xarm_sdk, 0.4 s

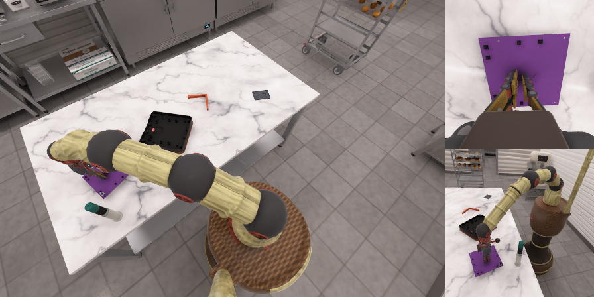R 695 412 54, 2 -6 -100, 24 -97 6, 10. Base. Camera 33 158 984, 37 -31 -88, -62 -78 1
arm.set_servo_cartesian([694.8, 411.6, 54.1, 176.6, -0.1, 14.1])
arm.set_gripper_position(63)
base.move(0.0, 0.0, 0.0)

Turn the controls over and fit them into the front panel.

arm.set_servo_cartesian([690.5, 366.4, 93.7, 177.2, 0.9, 29.1])
arm.set_gripper_position(0)
base.move(-0.1, -0.1, 0.0)
